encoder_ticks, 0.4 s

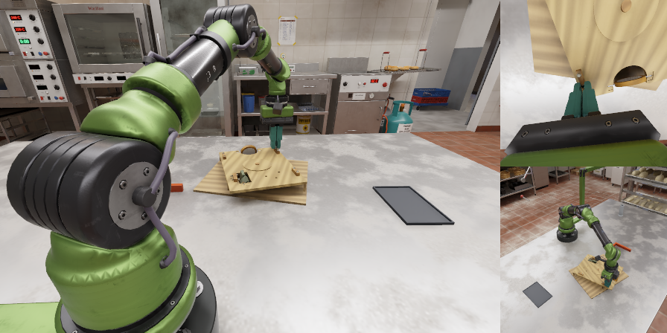R joints 23 59 0 49 -25 84 -52, 538 -225 57, 0 0 -100, -8 100 0, 6. Camera -174 -122 314, 90 -2 -43, -3 -100 -1
2305,2724,2048,2611,1769,3008,1461,6

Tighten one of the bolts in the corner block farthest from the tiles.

2279,2723,1979,2616,1833,3000,1854,6
